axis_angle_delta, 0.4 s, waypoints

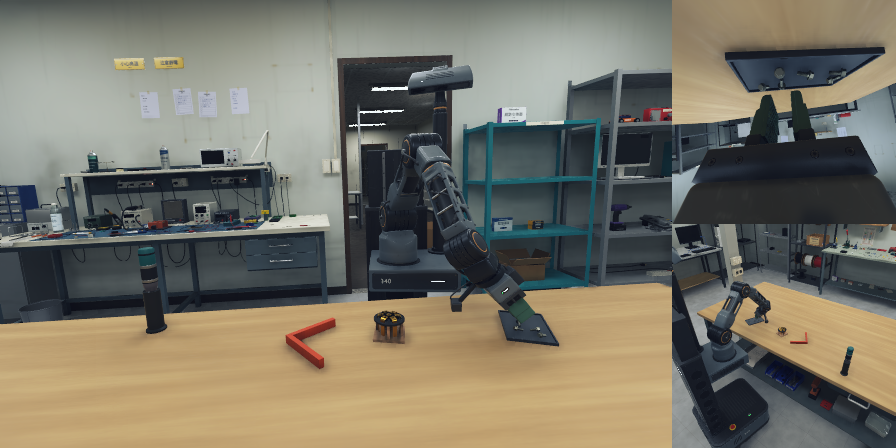R 518 244 51, -5 65 -76, -100 -7 0, 20. Base. Camera 1251 -54 369, -98 -14 -15, -14 99 -4

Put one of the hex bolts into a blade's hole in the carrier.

position: -0.1 -0.2 -1.3; rotation: 0.11 -0.03 -0.99 4.0; gripper: 2.7
